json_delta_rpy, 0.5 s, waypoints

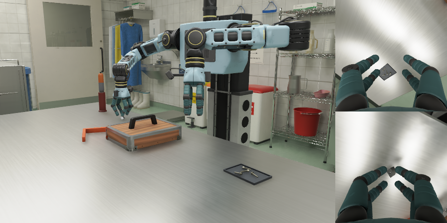R 336 -333 33, 0 -1 -100, -35 94 -1, 16, tips 19 -16 131, 19 16 131, -19 16 131, -19 -16 131. L 464 323 169, 16 15 -98, -74 -63 -22, 50, tips 19 33 131, 19 -33 131, -19 -33 131, -19 33 131. Base. Camera 1092 961 366, -62 -76 -22, -77 63 -1

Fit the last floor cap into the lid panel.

{"right": {"position": {"x": -2.4, "y": 4.0, "z": -14.9}, "rotation": {"roll": 0.0, "pitch": 0.0, "yaw": -0.5}, "thumb": {"thumb_x": 0.0, "thumb_y": -0.4, "thumb_z": -0.1}, "index": {"index_x": 0.0, "index_y": 0.1, "index_z": 0.2}, "middle": {"middle_x": 0.0, "middle_y": 0.1, "middle_z": 0.2}, "ring": {"ring_x": 0.0, "ring_y": -0.1, "ring_z": 0.2}}, "left": {"rotation": {"roll": -0.1, "pitch": 0.0, "yaw": 0.0}, "index": {"index_x": 0.0, "index_y": -0.1, "index_z": -0.1}, "middle": {"middle_x": 0.0, "middle_y": -0.1, "middle_z": -0.1}, "ring": {"ring_x": 0.0, "ring_y": -0.1, "ring_z": -0.1}}, "base": {"forward": 0.0, "left": 0.2, "turn_left": 0.0}}
